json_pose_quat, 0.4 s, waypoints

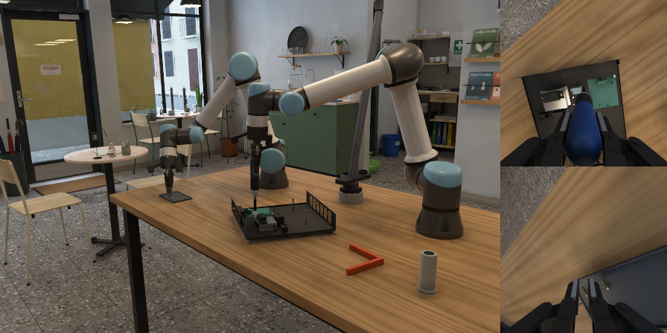R 549 -562 49, 25 35 -91, -52 -74 -42, 12. L 453 -71 216, 5 -5 -100, -61 -79 0, 32. Camera 1423 1109 567, -61 -76 -22, -78 63 -3
{"right": {"position": [0.549, -0.562, 0.049], "rotation": [0.207, -0.930, 0.295, -0.066], "gripper": 0.012}, "left": {"position": [0.453, -0.071, 0.216], "rotation": [0.013, 0.947, -0.320, 0.032], "gripper": 0.032}}

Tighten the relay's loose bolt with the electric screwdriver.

{"right": {"position": [0.549, -0.562, 0.050]}, "left": {"position": [0.453, -0.071, 0.210], "rotation": [0.014, 0.946, -0.321, 0.036], "gripper": 0.000}}
